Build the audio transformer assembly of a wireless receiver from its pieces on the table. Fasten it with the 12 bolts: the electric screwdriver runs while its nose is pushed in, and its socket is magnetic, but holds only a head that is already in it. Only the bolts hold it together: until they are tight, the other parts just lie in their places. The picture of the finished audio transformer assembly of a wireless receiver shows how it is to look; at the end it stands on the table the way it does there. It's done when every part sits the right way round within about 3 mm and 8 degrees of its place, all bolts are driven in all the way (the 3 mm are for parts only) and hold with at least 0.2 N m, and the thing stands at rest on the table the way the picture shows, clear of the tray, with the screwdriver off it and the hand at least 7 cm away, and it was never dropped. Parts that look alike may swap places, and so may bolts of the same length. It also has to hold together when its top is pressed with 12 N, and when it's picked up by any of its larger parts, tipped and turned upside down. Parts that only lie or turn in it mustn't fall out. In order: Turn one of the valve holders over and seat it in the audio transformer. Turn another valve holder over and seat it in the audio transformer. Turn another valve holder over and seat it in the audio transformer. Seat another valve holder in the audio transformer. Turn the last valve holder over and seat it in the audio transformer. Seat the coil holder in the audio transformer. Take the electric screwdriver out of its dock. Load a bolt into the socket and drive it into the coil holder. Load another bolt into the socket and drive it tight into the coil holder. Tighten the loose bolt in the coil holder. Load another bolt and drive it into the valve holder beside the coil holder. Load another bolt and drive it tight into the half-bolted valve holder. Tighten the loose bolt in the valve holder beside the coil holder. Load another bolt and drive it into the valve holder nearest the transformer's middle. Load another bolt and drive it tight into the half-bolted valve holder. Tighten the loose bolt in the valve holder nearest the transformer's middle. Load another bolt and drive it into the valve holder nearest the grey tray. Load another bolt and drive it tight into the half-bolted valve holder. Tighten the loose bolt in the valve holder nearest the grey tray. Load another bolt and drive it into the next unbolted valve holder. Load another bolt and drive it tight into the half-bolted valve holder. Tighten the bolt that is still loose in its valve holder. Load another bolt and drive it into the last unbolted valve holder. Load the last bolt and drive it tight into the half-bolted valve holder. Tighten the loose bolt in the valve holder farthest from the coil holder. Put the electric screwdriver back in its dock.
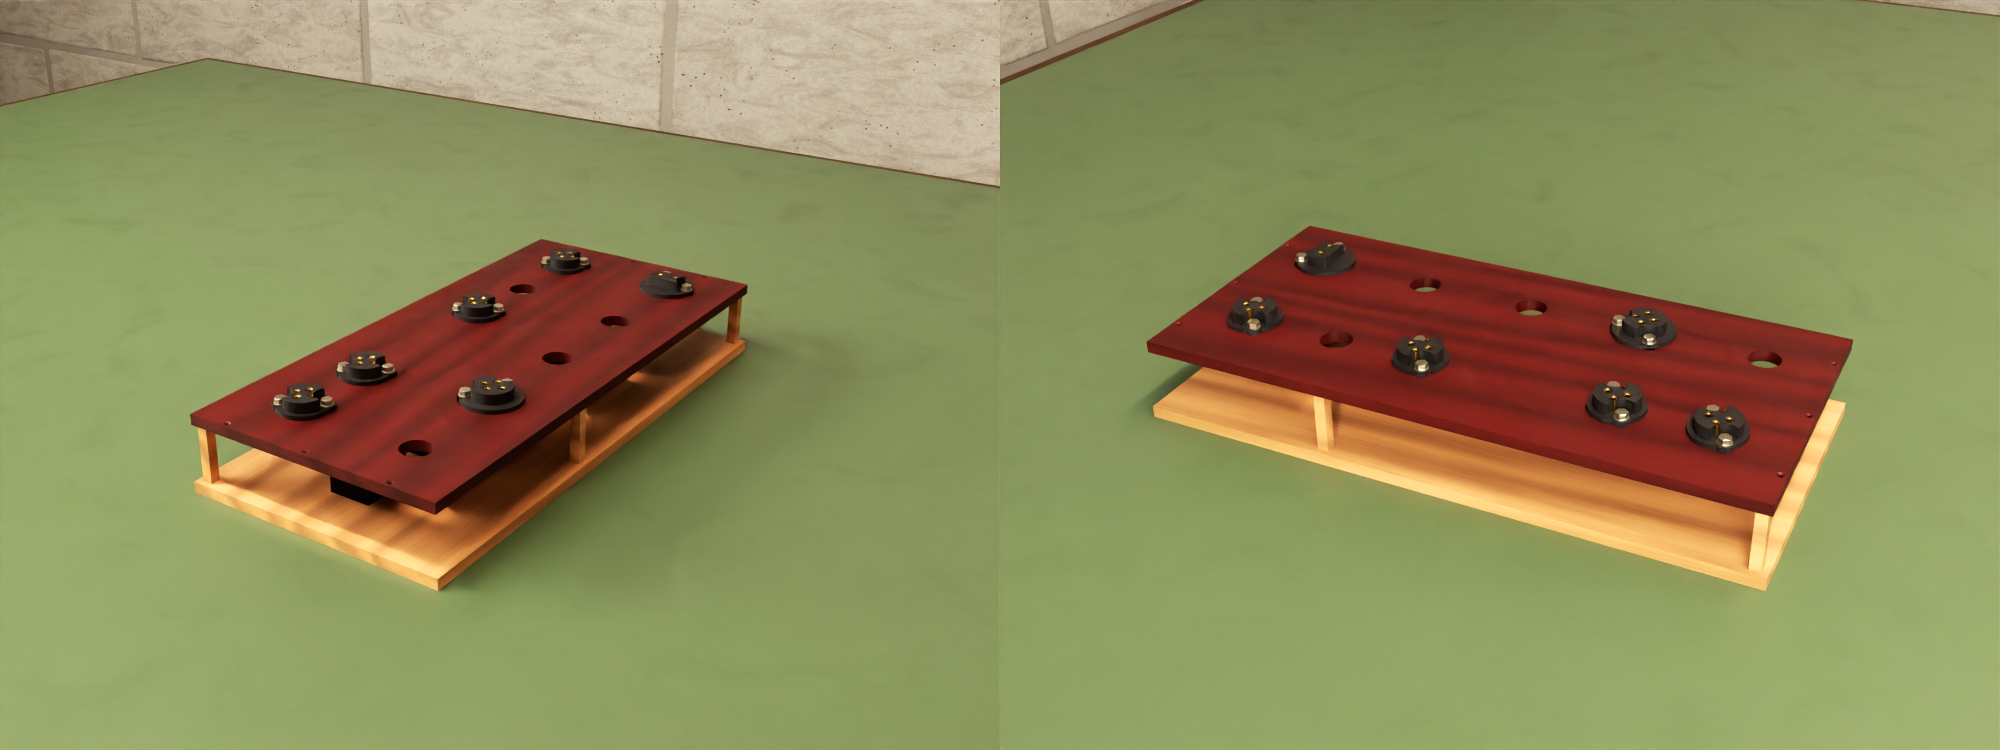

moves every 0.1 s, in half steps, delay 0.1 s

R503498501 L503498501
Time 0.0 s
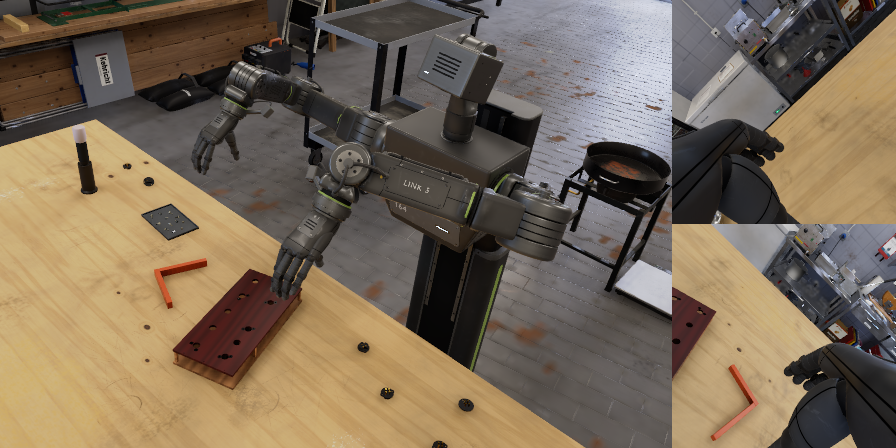C535 R445683569500600500431500428081t513490603i518589604m503589605r489590602l476588586e491672646 L495664448500600500569500573081t513510603i518411604m503410605r489410602l476412586e585631446

hold
hold
hold
L504500500
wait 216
R504496500 L503496501
R504486500e499486498 L503486501e498488501
R504472498e499472498 L503472501e498474501
R502456499e499454498 L504456500e500456500
R503442501e500442500 L504442500e499444498
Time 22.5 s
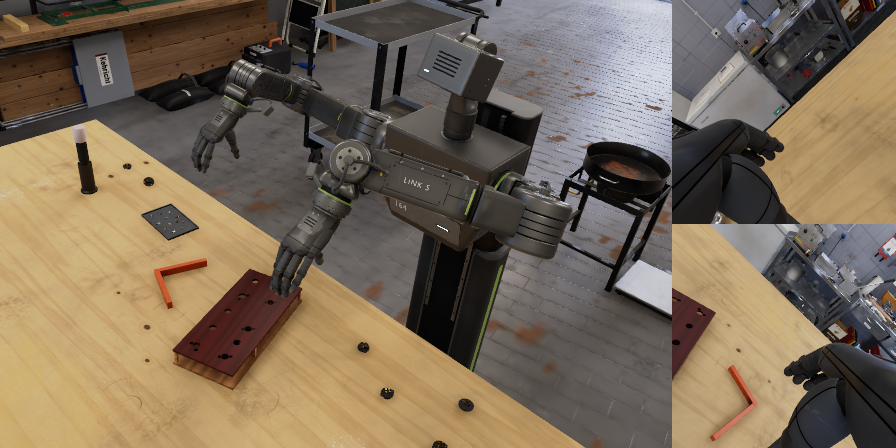C535 R445682569500600500431500428081t513490603i518589604m503589605r489590602l476588586e490670646 L495663449500600500569500573081t513510603i518411604m503410605r489410602l476412586e585629446

R503430501e500430500 L504430500e499432498
R504420500e500420500 L503422501e497422499
R503414501e500412500 L503416501e496414497
R503412501e503406501 L502412499e497410495
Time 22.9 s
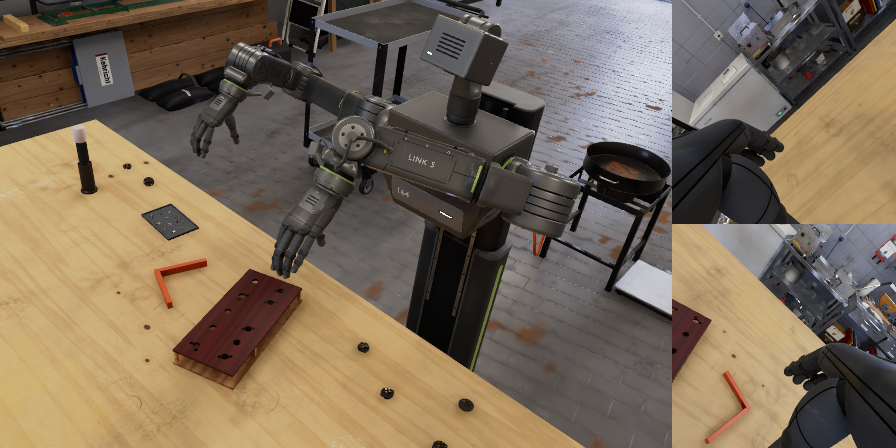C535 R445671569500600500431500428081t513490603i518589604m503589605r489590602l476588586e490660646 L495652449500600500569500573081t513510603i518411604m503410605r489410602l476412586e585619447

R503412501e504400503 L504412498e497410490
R504416500e505396502 L504418500e497412486
R504424500e505396502 L504426500e495418482
R504434500e506400504 L503438501e494428480
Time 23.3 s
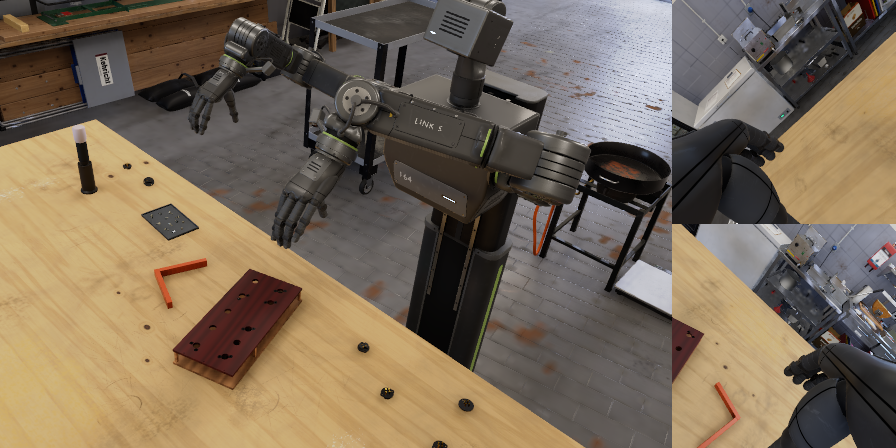C535 R445658568499600498431498427081t513490603i518589604m503589605r489590602l476588586e490649646 L495639448500600500569500573081t513510603i518411604m503410605r489410602l476412586e585606449

R504448500e506410504 L503452501e494440479
R505464502e506426504 L503468501e495456478
Re506446504 Le495474478
hold
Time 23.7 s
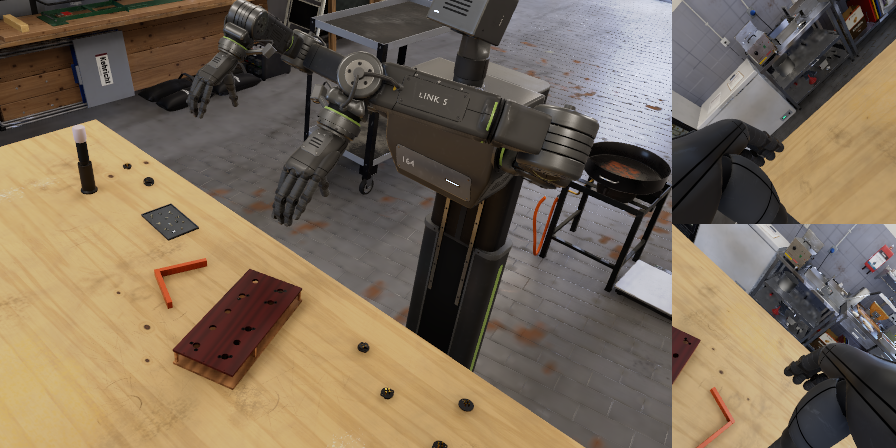C535 R445648568499600498431498427081t513490603i518589604m503589605r489590602l476588586e490640646 L495628449500600500569500573081t513510603i518411604m503410605r489410602l476412586e585596448

hold
hold
hold
hold
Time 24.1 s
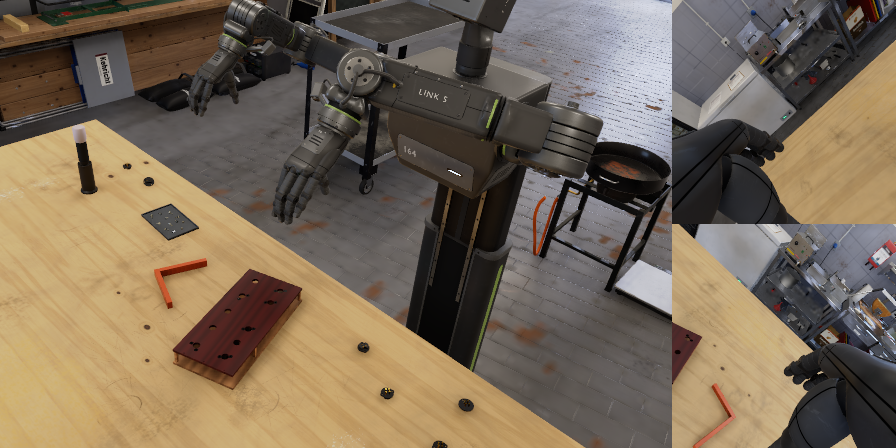C535 R445647569500600500431500428081t513490603i518589604m503589605r489590602l476588586e490635646 L495628448500600500569500573081t513510603i518411604m503410605r489410602l476412586e585595447

hold
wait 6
Lr500501500
Li501500500m501500500r500517501l501507503
Li502500500r501544490l503531505
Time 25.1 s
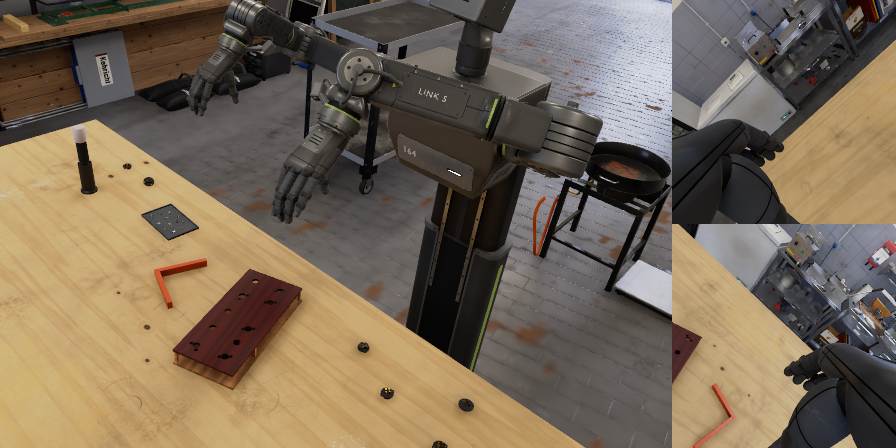C535 R445647569500600500431500428081t513490603i518589604m503589605r489590602l476588586e490635646 L495628449500600500569500573081t513510603i518411604m503410605r489411602l476412586e585595447

Lm502500500r502553464l506551489
Lr502537456l505546464
Ll504523460
Ll501503475
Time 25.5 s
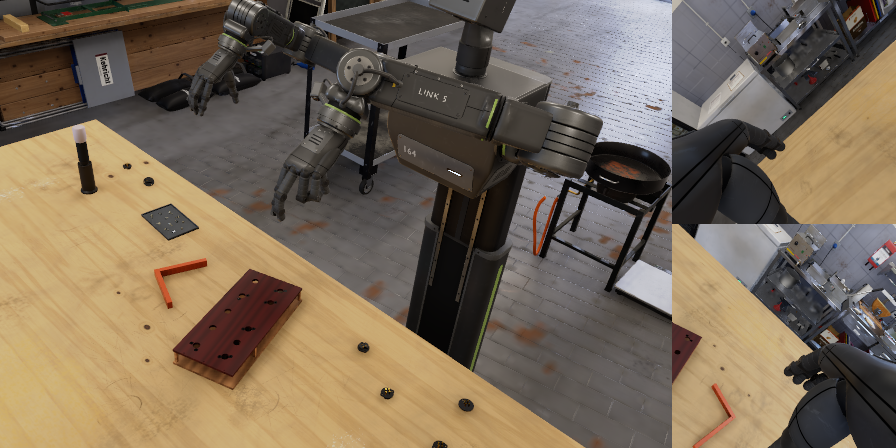C535 R445647569500600500431500428081t513490603i518589604m503589605r489590602l476588586e490635646 L495628449500600500569500573081t513510603i520411604m505410605r491467565l483468566e585595447

Lr500500498l500500494
Lr500500496l500500498
Lr500499497
Ll500500499
Lr500500499l500500499
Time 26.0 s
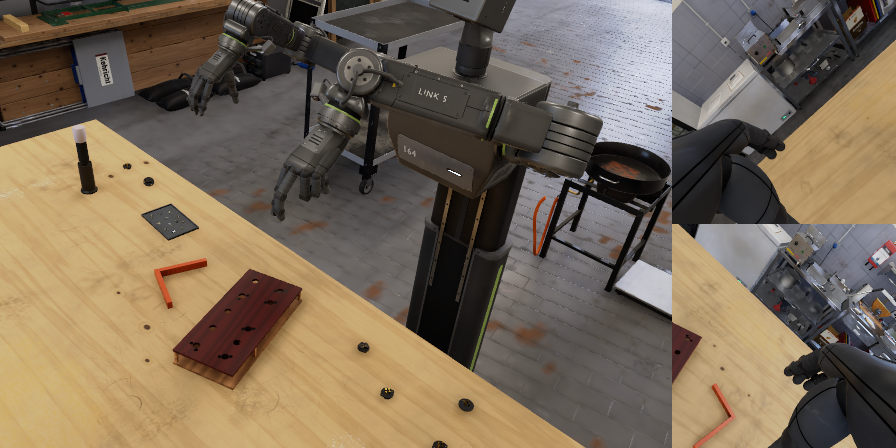C535 R445647569500600500431500428081t513490603i518589604m503589605r489590602l476588586e490635646 L495628449500600500569500573081t513511603i520411604m505410605r492467556l482467551e585595447

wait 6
L504502500t500497501i500505501m500503500
L509512500500502500500t500492501i500511501m500508500e507494496
L516530501500506500500t500488501i500514501m500512500
L531556504500512500500t500488500i500512500m500512500
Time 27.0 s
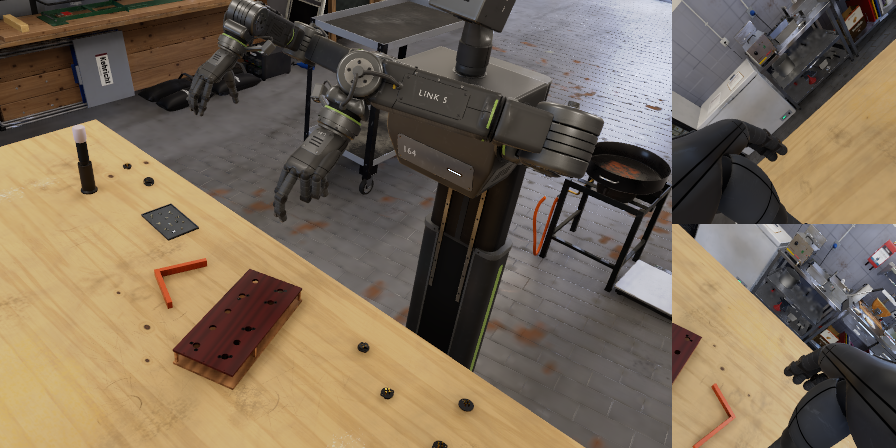C535 R445647569500600500431500428081t513490603i518589604m503589605r489590602l476588586e490635646 L495628449500600500569500572080t513508604i520417605m505414605r492466555l482467550e585595446

L544582507500516500500t500489500i500511500m500512500
L554602508501520502500t500489500i500504500m500511500
L559612510501522502500i500504500m500505500e557552466
L563616513500522500500t500499500i501500500
